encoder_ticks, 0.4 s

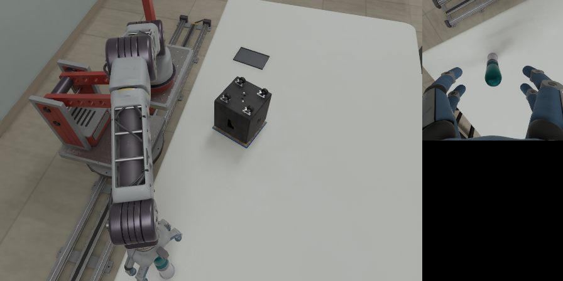R joints 67 52 49 0 79 -136, 583 -679 216, -1 0 -100, 36 93 0, 108, tips 19 -62 147, 18 62 147, -18 62 147, -18 -62 147. Torso joints 355. Base. Camera 760 -810 1001, -14 52 -84, 97 26 0
2814,2645,2603,2048,2947,497,108,19,-62,147,18,62,147,-18,62,147,-18,-62,147,355,0,0,2048

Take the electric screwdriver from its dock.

2814,2662,2659,2048,2874,498,83,19,-52,147,18,44,147,-18,45,147,-18,-45,147,355,0,0,2048
